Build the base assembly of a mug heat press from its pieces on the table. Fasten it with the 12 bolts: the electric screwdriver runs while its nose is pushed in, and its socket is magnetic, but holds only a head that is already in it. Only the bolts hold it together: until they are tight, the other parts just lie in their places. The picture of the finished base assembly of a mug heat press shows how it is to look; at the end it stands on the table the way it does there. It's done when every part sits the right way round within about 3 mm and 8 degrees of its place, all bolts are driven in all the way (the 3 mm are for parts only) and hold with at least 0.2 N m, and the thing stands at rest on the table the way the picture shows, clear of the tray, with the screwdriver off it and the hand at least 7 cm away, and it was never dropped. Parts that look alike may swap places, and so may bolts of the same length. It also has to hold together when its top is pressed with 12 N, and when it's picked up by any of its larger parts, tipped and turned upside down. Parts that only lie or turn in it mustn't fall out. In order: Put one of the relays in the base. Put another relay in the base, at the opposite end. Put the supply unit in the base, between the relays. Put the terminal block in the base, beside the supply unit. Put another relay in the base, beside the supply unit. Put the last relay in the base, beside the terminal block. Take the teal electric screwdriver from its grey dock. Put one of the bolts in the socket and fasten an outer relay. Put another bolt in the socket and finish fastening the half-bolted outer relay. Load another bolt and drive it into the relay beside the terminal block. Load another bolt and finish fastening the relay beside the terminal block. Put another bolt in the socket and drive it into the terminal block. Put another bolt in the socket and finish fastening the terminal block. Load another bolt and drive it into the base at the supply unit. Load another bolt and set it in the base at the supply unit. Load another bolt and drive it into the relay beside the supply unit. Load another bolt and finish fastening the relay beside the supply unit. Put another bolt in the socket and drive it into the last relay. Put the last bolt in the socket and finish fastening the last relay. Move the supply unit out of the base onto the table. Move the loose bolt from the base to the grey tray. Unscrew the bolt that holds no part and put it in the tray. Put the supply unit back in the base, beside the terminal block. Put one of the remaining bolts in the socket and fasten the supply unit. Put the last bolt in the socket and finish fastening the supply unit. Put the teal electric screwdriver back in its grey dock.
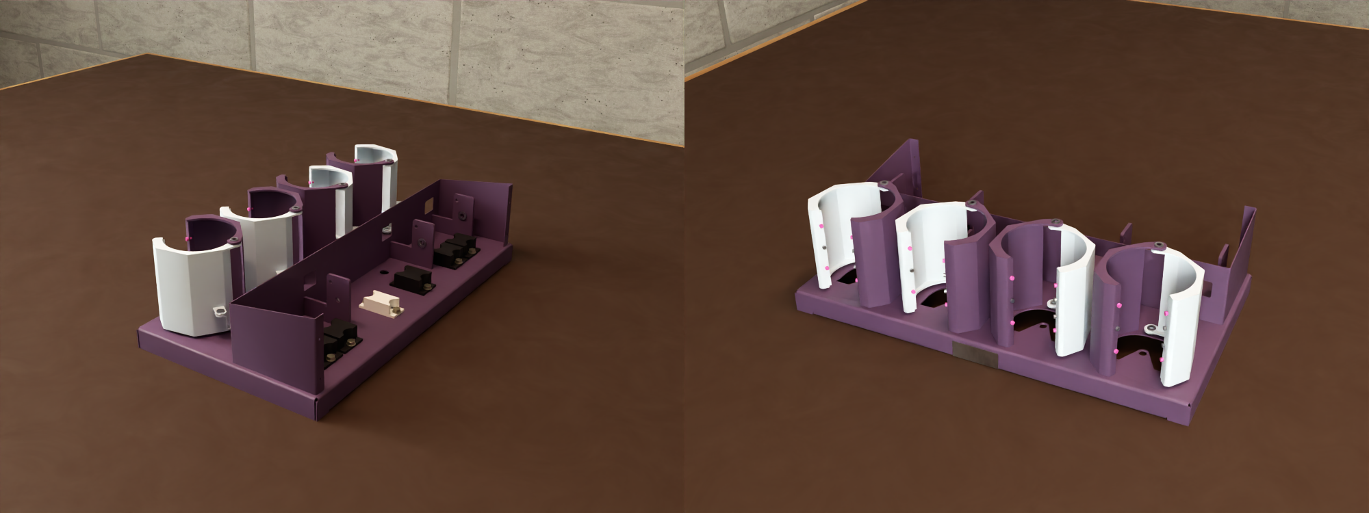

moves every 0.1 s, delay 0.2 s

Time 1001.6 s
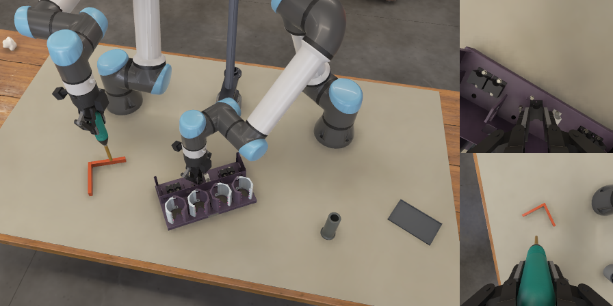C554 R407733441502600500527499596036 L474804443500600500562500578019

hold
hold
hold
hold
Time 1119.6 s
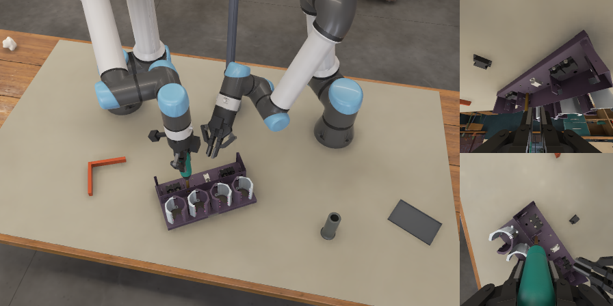C554 R467766431502600500527499596036 L486787456470570436591500458010

hold
hold
hold
hold
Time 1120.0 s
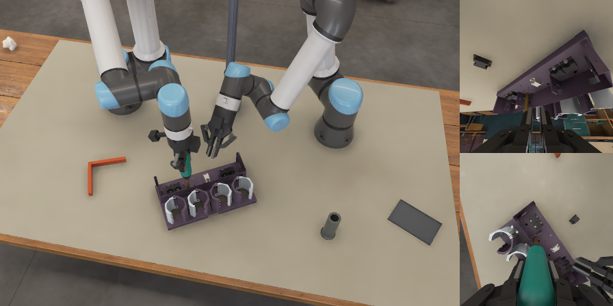C554 R467766431502600500527499596036 L486787456470570436591500458010

hold
hold
hold
hold
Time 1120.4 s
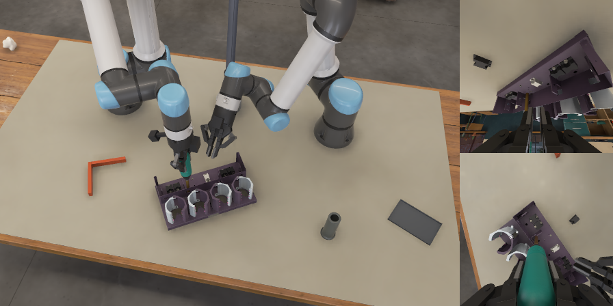C554 R467766431502600500527499596036 L486787456470570436591500458010

hold
R500497500
R500496499
R500495499
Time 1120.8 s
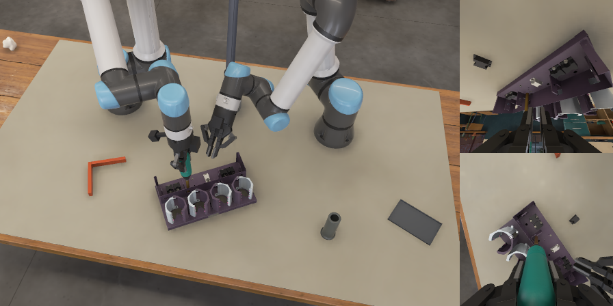C554 R467766431502600500527499596036 L486787456470570436591500458010

R500496499
R501497498
R501498497
R501499496
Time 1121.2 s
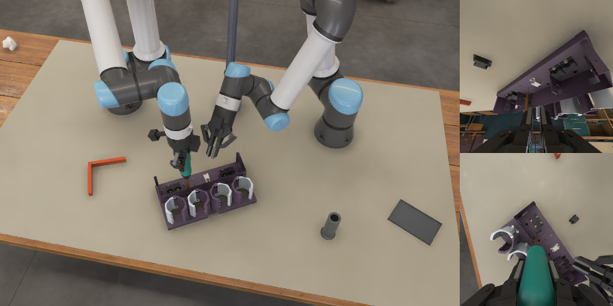C554 R467765431502600500527499596036 L486787456470570436591500458010

R501499497
hold
hold
hold
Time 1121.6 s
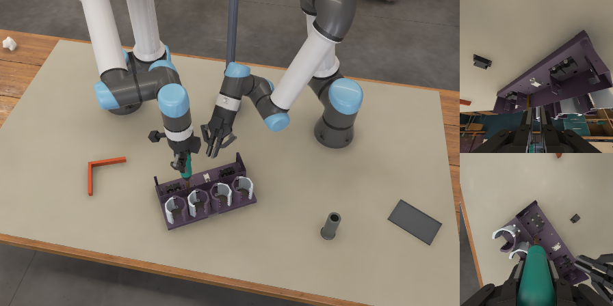C554 R468764430502600500527499596036 L486787456470570436591500458010

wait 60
R500500500
hold
R501500501
hold
R502499501
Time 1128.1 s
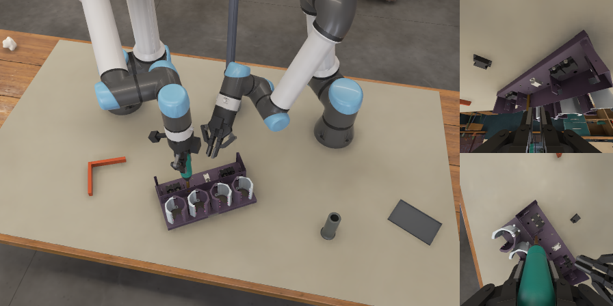C554 R468765430502600500527499596036 L486787456470570436591500458010

hold
R502499500
R502499500
R502499501
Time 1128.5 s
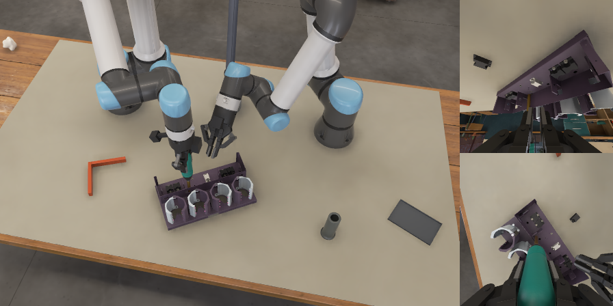C554 R468765430502600500527499596036 L486787456470570436591500458010

hold
R501499501
R502498501
hold
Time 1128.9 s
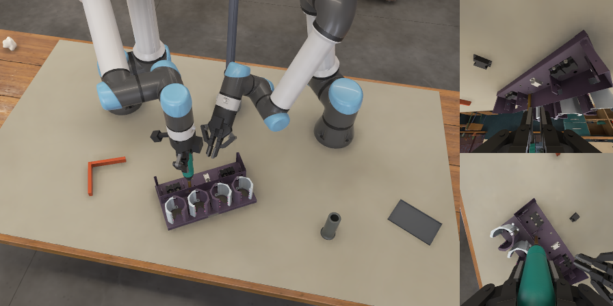C554 R469765430502600500527499596036 L486787456470570436591500458010

hold
R501499500
hold
hold
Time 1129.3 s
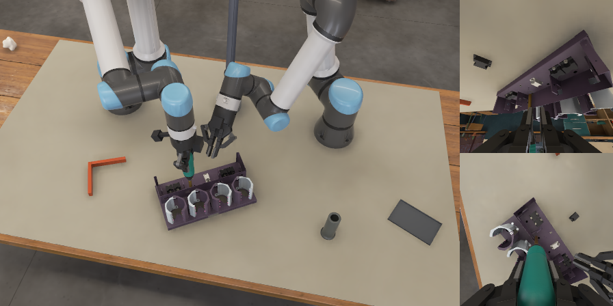C554 R469765431502600500527499596036 L486787456470570436591500458010

hold
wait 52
R501499501
R502499501
R502499501
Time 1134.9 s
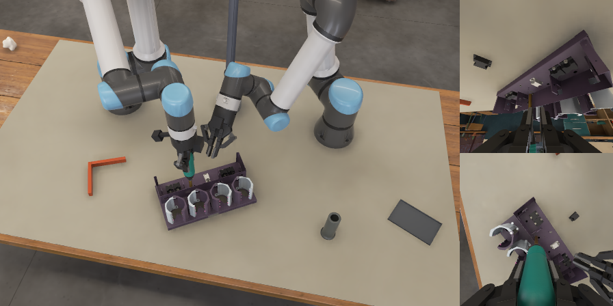C554 R470765431502600500527499596036 L486787456470570436591500458010

R502499501
R503499501
R503499501
R502499501
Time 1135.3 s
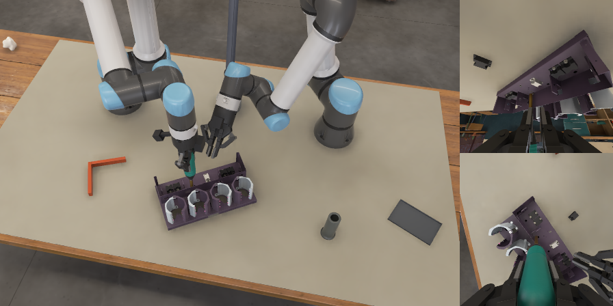C554 R471765431502600500527499596036 L486787456470570436591500458010

R502499501
R503498501
R503498501
R503499501
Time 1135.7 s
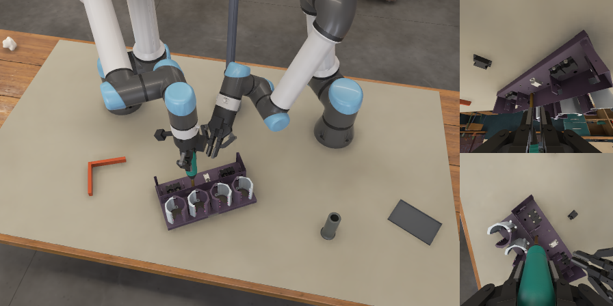C554 R472765431502600500527499596036 L486787456470570436591500458010

R503499501
R503499501
R503499501
R503499500
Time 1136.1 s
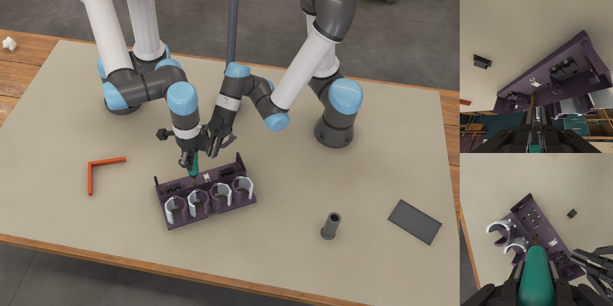C554 R473765432502600500527499596036 L486787456470570436591500458010

R502499500
R502499501
R503499501
R503498501
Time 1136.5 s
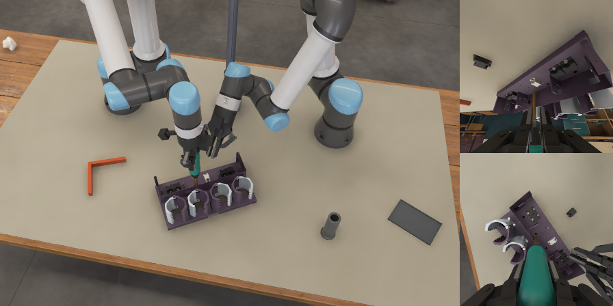C554 R474765432502600500527499596036 L486787456470570436591500458010

R502498501
R502499501
R503499501
R503499501
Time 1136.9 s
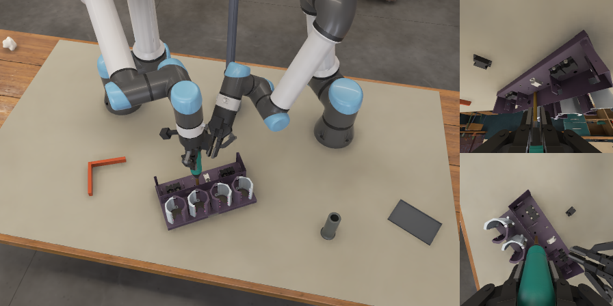C554 R475765433502600500527499596036 L486787456470570436591500458010

R503499501
R503499501
R503499501
R502499501
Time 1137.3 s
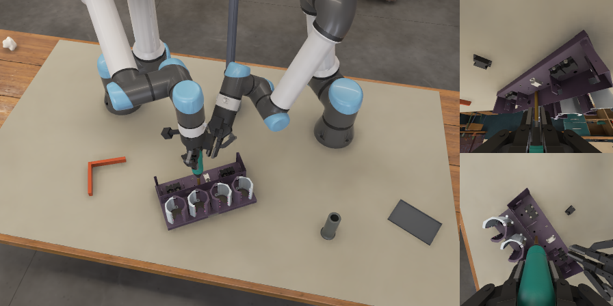C554 R476765433502600500527499596036 L486787456470570436591500458010

hold
hold
hold
hold
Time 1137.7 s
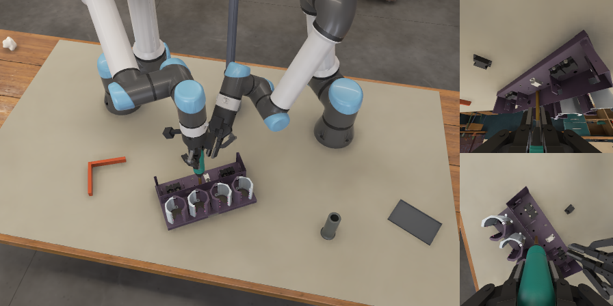C554 R477765433502600500527499596036 L486787456470570436591500458010

hold
R501499500
hold
R500499500
hold
